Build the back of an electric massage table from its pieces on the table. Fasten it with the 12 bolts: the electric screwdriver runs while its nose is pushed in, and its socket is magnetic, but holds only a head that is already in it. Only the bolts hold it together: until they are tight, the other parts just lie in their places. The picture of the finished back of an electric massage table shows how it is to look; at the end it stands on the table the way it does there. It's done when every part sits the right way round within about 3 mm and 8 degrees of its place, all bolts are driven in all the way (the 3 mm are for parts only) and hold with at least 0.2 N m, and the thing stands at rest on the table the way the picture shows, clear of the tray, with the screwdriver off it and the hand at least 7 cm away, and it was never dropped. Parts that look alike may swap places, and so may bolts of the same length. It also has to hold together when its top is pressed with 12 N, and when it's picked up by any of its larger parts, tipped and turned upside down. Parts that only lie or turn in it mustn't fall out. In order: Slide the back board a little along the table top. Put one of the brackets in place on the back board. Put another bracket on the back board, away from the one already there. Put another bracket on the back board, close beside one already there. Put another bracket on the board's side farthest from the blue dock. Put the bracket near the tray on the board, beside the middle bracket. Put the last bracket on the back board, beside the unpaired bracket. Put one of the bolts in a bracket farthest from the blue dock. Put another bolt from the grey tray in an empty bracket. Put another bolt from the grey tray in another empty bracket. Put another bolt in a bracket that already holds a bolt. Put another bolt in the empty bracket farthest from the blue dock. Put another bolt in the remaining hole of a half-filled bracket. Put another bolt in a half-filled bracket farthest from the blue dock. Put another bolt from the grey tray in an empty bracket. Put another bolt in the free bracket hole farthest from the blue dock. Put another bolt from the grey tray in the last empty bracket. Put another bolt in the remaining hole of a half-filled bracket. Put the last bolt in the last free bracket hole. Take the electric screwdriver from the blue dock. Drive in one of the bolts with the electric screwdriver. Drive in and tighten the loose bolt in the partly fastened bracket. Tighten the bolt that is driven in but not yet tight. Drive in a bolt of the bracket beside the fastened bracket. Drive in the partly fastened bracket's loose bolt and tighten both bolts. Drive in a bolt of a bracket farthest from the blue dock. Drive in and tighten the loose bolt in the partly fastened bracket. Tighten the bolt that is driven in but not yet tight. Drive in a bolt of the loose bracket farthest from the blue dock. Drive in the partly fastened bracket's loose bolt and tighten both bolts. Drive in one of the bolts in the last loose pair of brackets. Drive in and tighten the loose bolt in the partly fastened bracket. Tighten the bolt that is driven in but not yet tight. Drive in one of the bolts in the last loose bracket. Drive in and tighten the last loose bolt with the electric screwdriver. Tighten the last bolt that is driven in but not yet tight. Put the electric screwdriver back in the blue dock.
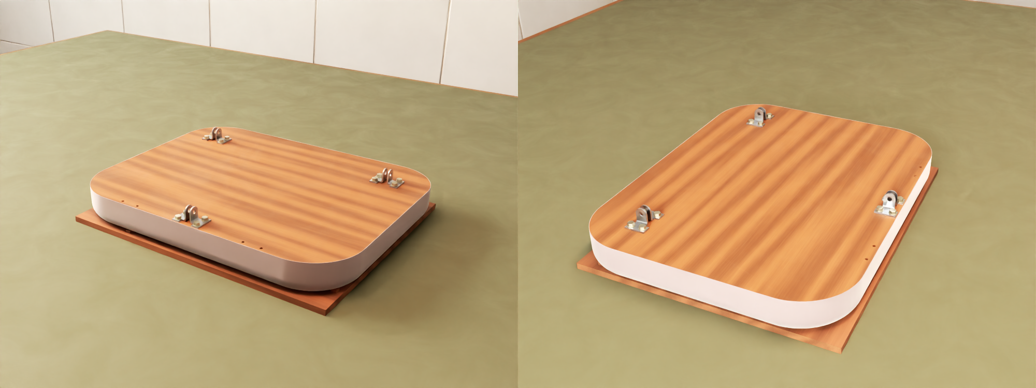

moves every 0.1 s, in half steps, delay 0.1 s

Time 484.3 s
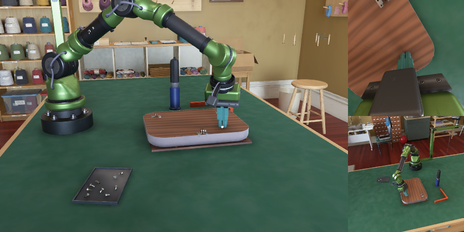C518 R536581478509595531596500473009e467493489

hold
hold
hold
hold
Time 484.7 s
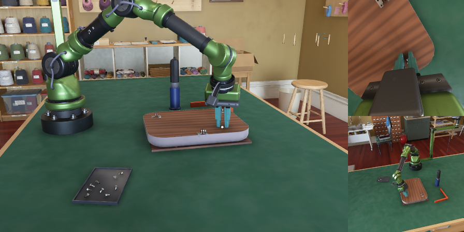C518 R536581478509595531596500473014e467493489

hold
hold
hold
hold
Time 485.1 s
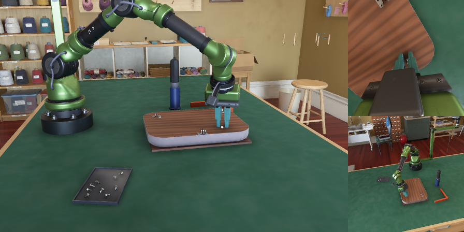C518 R536581478509595531596500473014e467493489

hold
hold
hold
hold
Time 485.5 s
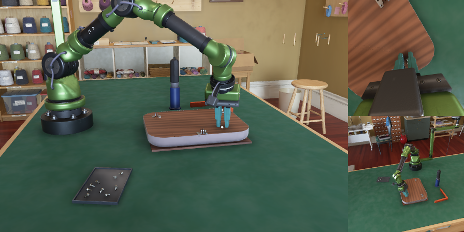C518 R536581478509595531596500473014e467493489

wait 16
R500498500503500500500
R500492500510500498500
R500488500521500495500
R499488499534500493500
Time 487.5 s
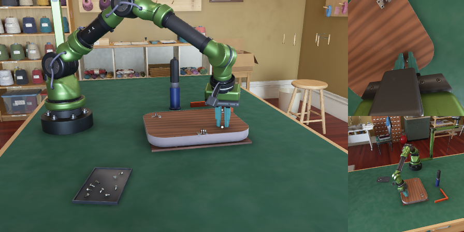C518 R536580478510593536596500473014e467494486

R498490496543500488500
R500490492550500486500
R500492492554500484500
R500494492553500486500
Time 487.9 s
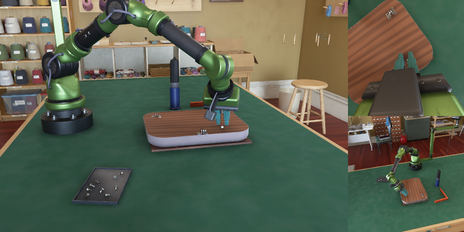C518 R536577477517575564596500473014e465502472

R498496493547500486500e499562448
R497500494540500488500
R496502496535500491500
R497504497528500493500
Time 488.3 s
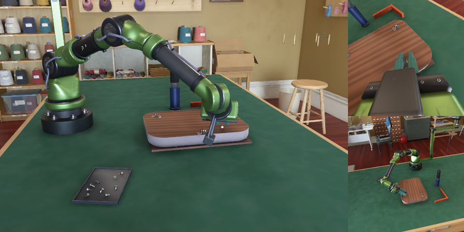C518 R536577475523548585596500473014e464514462

R497506497521500495500
R499508499
R499506499
R499504499
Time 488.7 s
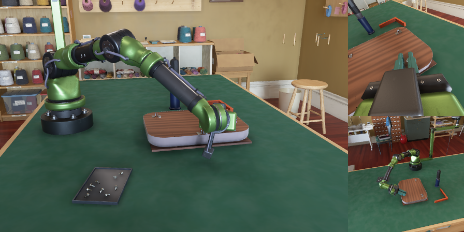C518 R535578475525536590596500474014e464519460

hold
hold
hold
R501500501501500499500
hold
